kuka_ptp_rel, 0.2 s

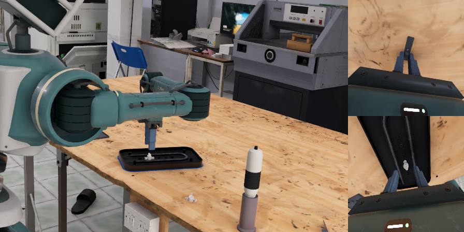R joints 89 16 -92 91 -91 88 -80, 452 -12 64, 0 0 -100, -42 -91 0, 41. L joints 63 73 -64 52 84 -85 -42, 417 654 14, 0 0 -100, 33 94 0, 13. Torso joints 278. Base. Camera -483 -1133 592, 65 71 -28, 75 -66 6

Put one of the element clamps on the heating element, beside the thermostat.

R: PTP_REL {A1 0.01, A2 0.08, A3 0.01, A4 0.11, A5 -0.01, A6 -0.02, A7 0.03}
L: PTP_REL {A1 -0.02, A2 0.11, A3 0.03, A4 0.22, A5 0.00, A6 -0.01, A7 0.12}
